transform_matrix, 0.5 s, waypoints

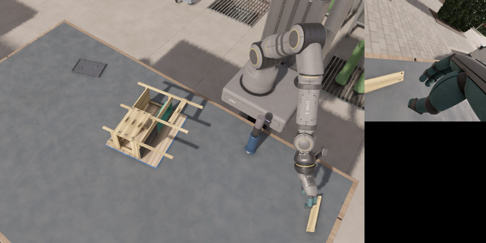R 380 380 122, -2 9 -100, 74 67 5, 33, tips 13 18 105, 18 63 106, 3 65 106. Base. Camera 984 296 1138, -48 -35 -81, -61 80 1
matrix: -0.676 0.737 -0.022 0.380 0.732 0.675 0.092 0.380 0.083 0.046 -0.996 0.122; gripper: 0.033; thumb: 0.013 0.018 0.105; index: 0.018 0.063 0.106; middle: 0.003 0.065 0.106
base: 0.000 0.000 0.000

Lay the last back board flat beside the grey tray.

matrix: -0.891 0.453 -0.007 0.387 0.452 0.890 0.056 0.382 0.032 0.046 -0.998 0.086; gripper: 0.047; thumb: 0.013 0.009 0.105; index: 0.018 0.070 0.105; middle: 0.003 0.070 0.105
